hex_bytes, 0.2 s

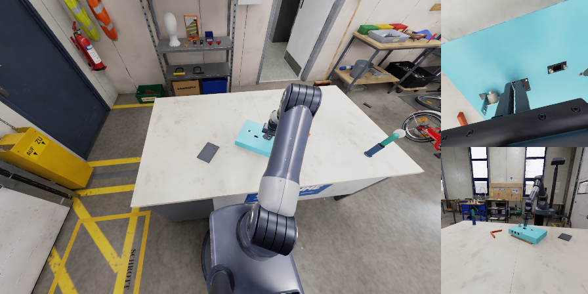R 319 748 617, 9 98 19, -90 0 43, 6. Base. Head -6 54. Camera 843, 0 81 59, 100 0 0

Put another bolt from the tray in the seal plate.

80B7FF82B800800800F75800800800800800
